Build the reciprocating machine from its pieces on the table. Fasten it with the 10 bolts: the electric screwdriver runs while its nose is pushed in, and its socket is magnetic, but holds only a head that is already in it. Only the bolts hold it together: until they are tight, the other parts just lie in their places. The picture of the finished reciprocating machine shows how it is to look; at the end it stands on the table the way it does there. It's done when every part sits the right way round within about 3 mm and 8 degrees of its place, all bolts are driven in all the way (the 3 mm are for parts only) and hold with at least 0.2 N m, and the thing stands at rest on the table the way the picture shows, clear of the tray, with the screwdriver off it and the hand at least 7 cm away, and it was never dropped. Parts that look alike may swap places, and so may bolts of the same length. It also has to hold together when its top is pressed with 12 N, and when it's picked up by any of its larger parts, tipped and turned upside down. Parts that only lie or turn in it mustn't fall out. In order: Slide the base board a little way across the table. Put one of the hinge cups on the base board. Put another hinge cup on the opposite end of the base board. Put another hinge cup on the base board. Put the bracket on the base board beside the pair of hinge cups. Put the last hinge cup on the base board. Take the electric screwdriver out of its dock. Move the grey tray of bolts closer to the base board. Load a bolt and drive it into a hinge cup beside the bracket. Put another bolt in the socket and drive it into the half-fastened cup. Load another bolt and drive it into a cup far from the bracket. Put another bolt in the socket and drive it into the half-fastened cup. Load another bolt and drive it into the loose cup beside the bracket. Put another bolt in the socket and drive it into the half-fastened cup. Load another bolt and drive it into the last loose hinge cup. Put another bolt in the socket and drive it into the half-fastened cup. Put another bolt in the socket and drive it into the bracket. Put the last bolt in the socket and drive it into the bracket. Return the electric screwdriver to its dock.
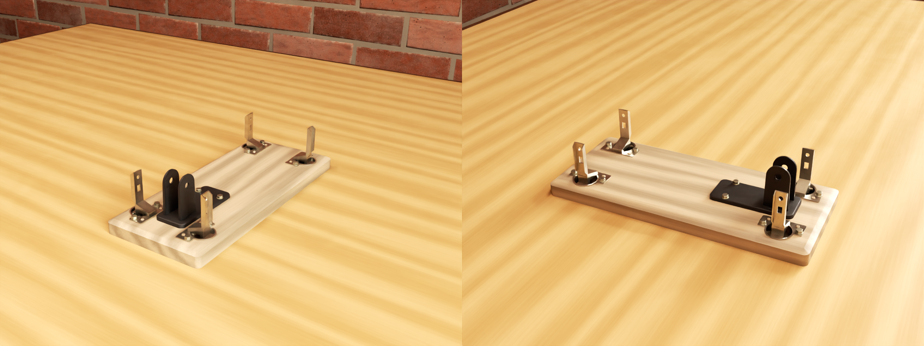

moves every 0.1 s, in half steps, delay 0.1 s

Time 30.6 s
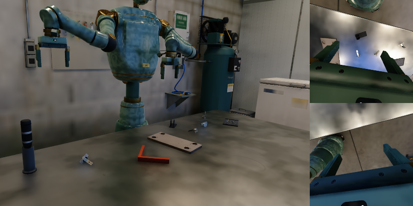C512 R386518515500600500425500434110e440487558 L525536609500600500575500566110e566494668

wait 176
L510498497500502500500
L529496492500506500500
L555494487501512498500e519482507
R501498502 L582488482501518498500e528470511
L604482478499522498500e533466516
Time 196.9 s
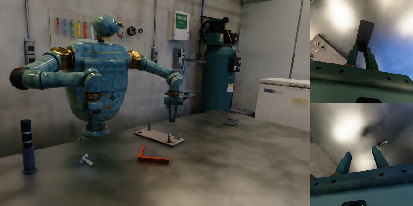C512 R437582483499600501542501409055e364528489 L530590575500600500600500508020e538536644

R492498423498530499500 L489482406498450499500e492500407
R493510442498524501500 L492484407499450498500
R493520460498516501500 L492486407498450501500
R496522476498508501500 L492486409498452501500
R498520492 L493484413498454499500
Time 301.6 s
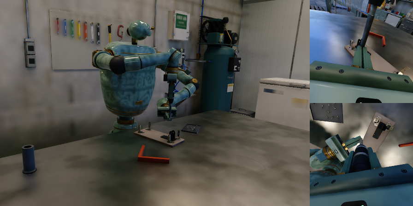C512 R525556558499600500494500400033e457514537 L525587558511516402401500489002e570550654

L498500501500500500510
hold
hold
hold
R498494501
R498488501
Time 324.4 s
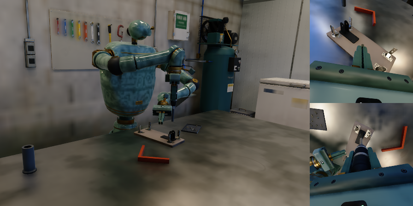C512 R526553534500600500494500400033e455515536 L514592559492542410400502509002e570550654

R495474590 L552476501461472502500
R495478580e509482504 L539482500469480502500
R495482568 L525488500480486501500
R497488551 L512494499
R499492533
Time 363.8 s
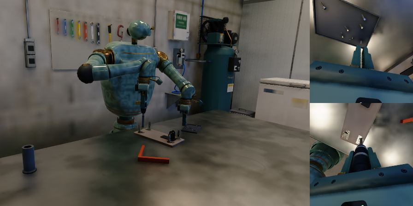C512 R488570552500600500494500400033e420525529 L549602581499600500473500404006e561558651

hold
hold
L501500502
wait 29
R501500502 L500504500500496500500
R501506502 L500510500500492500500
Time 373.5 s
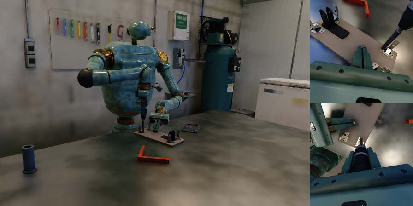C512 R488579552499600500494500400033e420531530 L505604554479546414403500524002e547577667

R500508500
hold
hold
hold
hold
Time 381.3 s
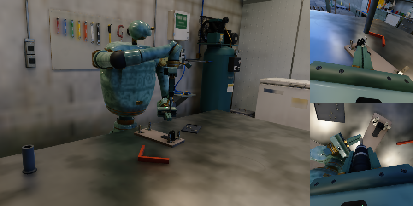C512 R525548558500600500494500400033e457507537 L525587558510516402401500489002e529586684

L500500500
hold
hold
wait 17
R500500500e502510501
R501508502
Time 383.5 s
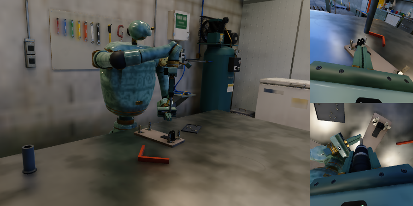C512 R525548558500600500494500400033e457508537 L525588558510516402401500489002e529586683

R501518502
R499524502
R497524503
R496518501
R498508501
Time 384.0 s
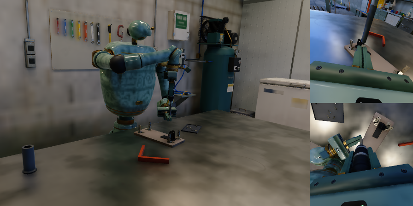C512 R525554558499600500494500400033e457513537 L525588558510516402401500489002e529586683

R499504502
R499506502
R498506501
R500506500
R500510500
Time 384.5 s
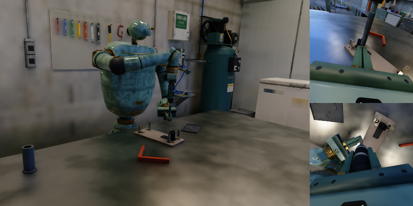C512 R524556558500600501494501400033e457515537 L525588558510517402401500489002e529586684

R498512501
R498510501 L498492501
R498508501
hold
hold
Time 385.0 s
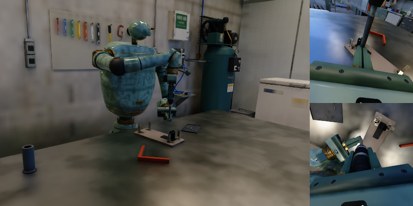C512 R524558558499600500494500400033e457516537 L525588558510517402401500489002e529586683

R498500501
R498496501
R499494502
R499494502
hold
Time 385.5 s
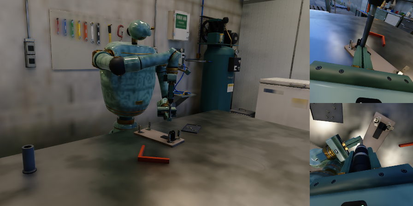C512 R524557558500600500494500400033e457515537 L525587558510516402401500490002e529586683

hold
hold
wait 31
L500500500500498500514
L500500500500498500510
L500500500500500500500
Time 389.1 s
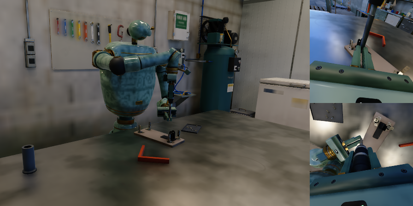C512 R524557558500600500494500400033e457515537 L525588558511516402401500489016e529586683

hold
hold
R500492500 L499498502
R500488500
R494482500 L500498506
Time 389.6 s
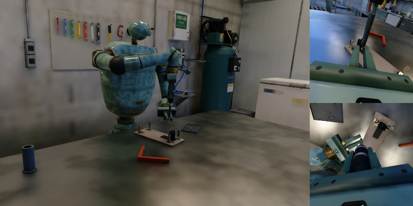C512 R524556558500600500494500400033e457514537 L525588558511516402401500489012e529586683

R487476499 L500496515501500502503
R473476501 L505494528502498508500
R457480501 L517490541502496516495
R436492503e448500477 L533488553504494530500
R419504501 L551484561508492544500
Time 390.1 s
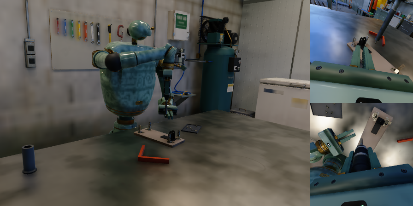C512 R517551558500600500494500400033e452510534 L528586565511519402401490487008e531585689

R413514499 L562482562508488552500e537480554
R410516497 L567480563509484558500
R409518500 L566482559510480561500
R411522499 L563488551511478565503
R421528500 L555492541512474567503e511488520
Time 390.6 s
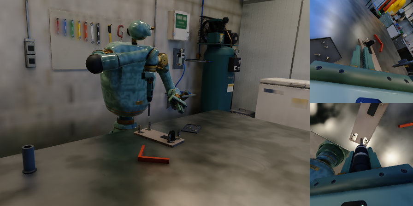C512 R491556557500600500494500400033e426514528 L546582583511535407427440469011e543579705

R438536502 L542498532513470571497
R459542503 L530504525514464575500
R480544501e478538504 L524506520516460574500
R492536500 L523506517516456574500
R498524499 L523508515515454573500
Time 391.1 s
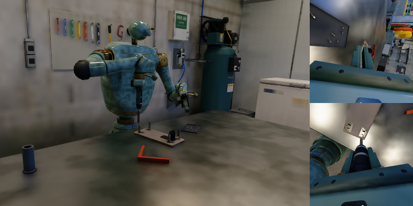C512 R481567557500600500494500400033e416521528 L554582590510552415487416447006e540580704

R498512501 L521508517517450570500e478514456
L521506517516448568500
L519504518516444566500
L519506518517442562500
L519506516518440559500e492506446
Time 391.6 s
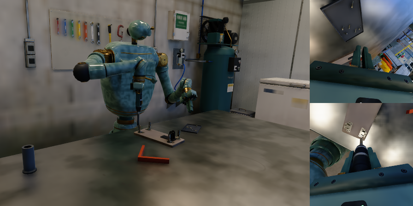C512 R481570557499600500494500400033e416523529 L560584595508570429564441450006e536583693

L519506516517436557500
R500498500 L519506516518434553500
L519506518520432551500e501498448
L519504518519430549500
L519502518518428545500
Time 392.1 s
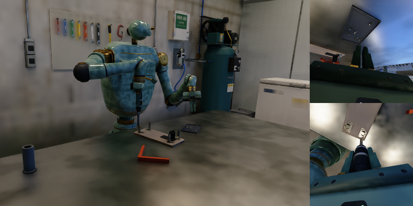C512 R481570557499600500494500400033e416524529 L565586599507585447600491498006e534584680

L519502518519426540500e534484479
L519502518519424538500e576470513
L519504518519422534500e607452537
L517504518521422532500e617434541
L507508511520420528500e595436522
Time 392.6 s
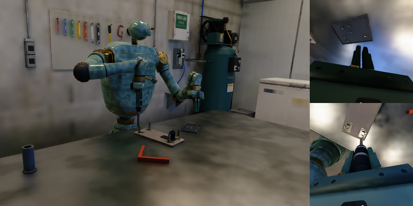C512 R481570557500600500494500400033e416524529 L570587603505595468574518565006e549577678

L494512500519418526500
L476518481518418522500e546456469
L462522467521416517500
L457530462520422513500e526460443
L455536462517432510500
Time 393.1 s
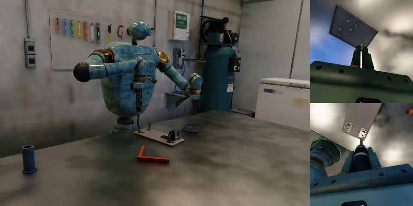C512 R481570557499600500494500400033e416524529 L566592599502600491502509600006e567563674

L461536471512448505500
L470536479507464502500
L480530489502480501500
L491524496501494502500
L498514501
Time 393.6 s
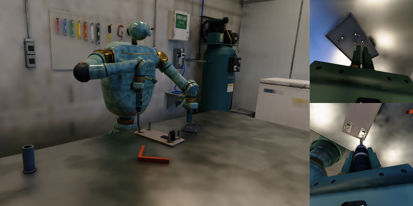C512 R481570557500600500494500400033e416524529 L558602593500600501466499594006e565561664

hold
hold
hold
hold
hold
L500500500
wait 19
R501502502 L501504502500502500500
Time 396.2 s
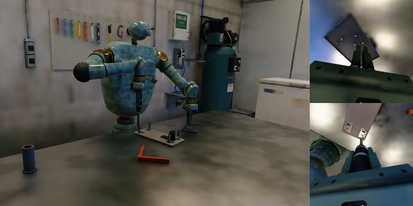C512 R481570557500600500494500400033e416524529 L558603593500600500466500594006e564562664

R501506502 L501512504500506500500
R501512502 L501518504500508500500
R502516501 L503520503500508500500
R502514501 L501518502500506500500
R501510502 L500516500
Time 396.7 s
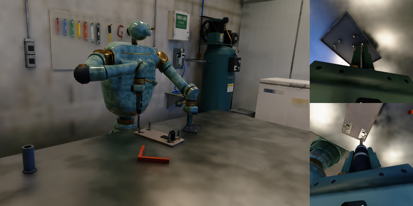C512 R482573557499600500494500400033e416526529 L558608594500600501472499596006e563565665

R499506502 L500510500
R498504501 L501506502
R498504501
R501504502 L501500502500502500494
R501502502
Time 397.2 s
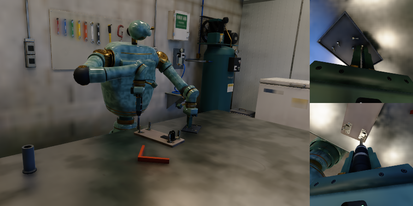C512 R482575557500600500494500400033e416527529 L559610594500600500473499596006e562565665

hold
R498498501
hold
hold
hold
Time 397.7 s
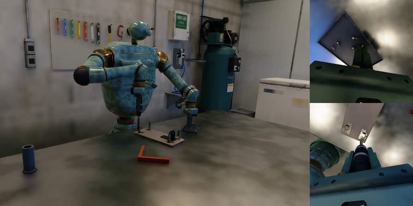C512 R482576557500600500494500400033e416528529 L559610594500600501473499596002e562565665

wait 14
L500496500
R500502500 L498490501e498500499
R500504500 L496478499498504501500
R499506502 L495470497498512499500
R499508502 L493468496496524499500
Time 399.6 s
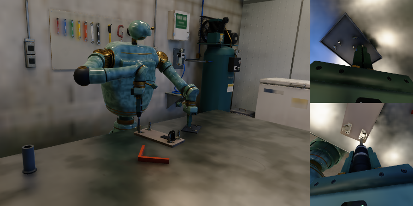C512 R482577557500600501494501400033e416528530 L558606593500600500476500597002e562565665

R498508501 L486470493492542500500
R498510501 L478478489487560499500e493510504
R498510501 L473488484485574498500
L473494483482580496500
R500506500 L473494483481582493500
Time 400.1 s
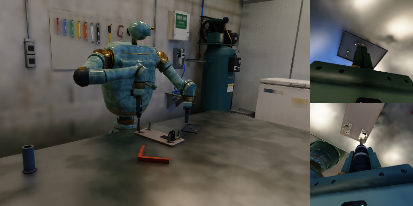C512 R482578558500600500494500400033e415529530 L553600590498599489528511595002e562565666

L470494481481582491500e482518509
L470496481480582489500
L472496481479582485500
L472494481476582481500
R501508502 L472492481476582480500
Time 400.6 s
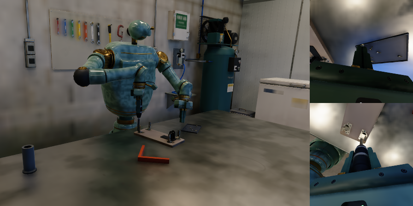C512 R482578558500600500494500400033e415529530 L545599585494596473588517544002e558569668

L471494483477580477500e492510508
L471494483477578475500
R498506501 L471494483476578471500
L471494485475576469500
L471494483475576467500
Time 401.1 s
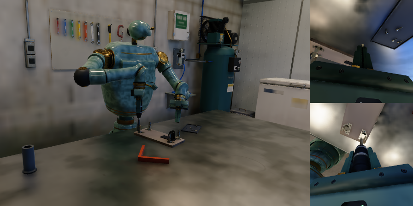C512 R482578558500600500494500400033e416529530 L537598581491590457595495469002e557571671

L471494483474574464500
L470494481473572462500
R501506502 L471494483473570460500e502500508
R501508502 L473494483472570458500
L473494484472568456500
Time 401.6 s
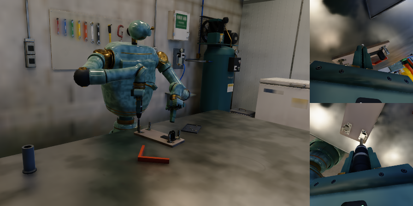C512 R482578558499600500494500400033e416529530 L529596576487581443546454424002e558571673

L471492485471566452500
R498506501 L471492483470564450500
L473494484472562450500
L473492484471562448500
L471490483469560446500
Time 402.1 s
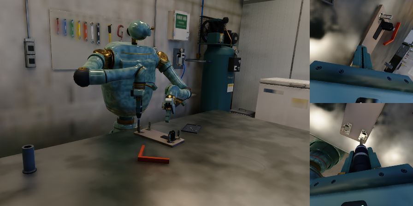C512 R482579558500600500494500400033e415530530 L521595571484571431470430435002e561568673

R501508502 L471490483468556444500
L471492485468554442500
L471492485467552438500
L471492485467550438500
L471494485469546440500
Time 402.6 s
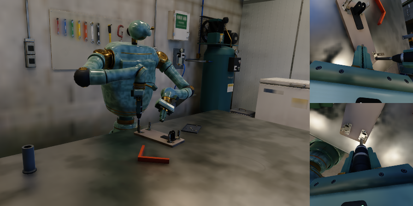C512 R482579558499600500494500400033e416530530 L513592567482558421413453486002e565564670

L474500482472540443500e499494482
L477508477475532453500
L480522472480524464500
L486534471487516476500
L490544470
